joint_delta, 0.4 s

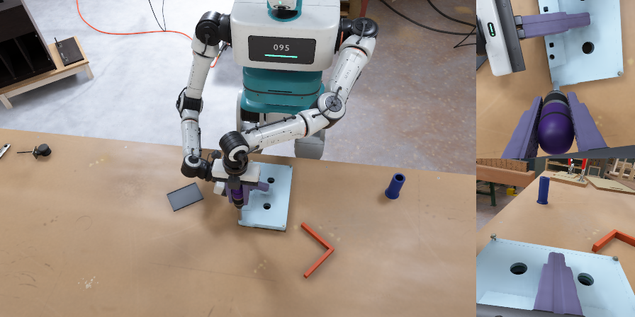R joints 12 19 -17 90 -90 78 -80, 418 -19 66, -1 95 -33, 100 1 1, 0. L joints 81 -14 -70 44 67 -98 53, 532 -85 162, 0 -1 -100, 2 100 -1, 35. Torso joints 358. Base. Camera 1151 72 1210, -59 -14 -80, -16 99 -5

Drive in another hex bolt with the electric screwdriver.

R501501497497494500502501 L496496496490497504496490 B500500500
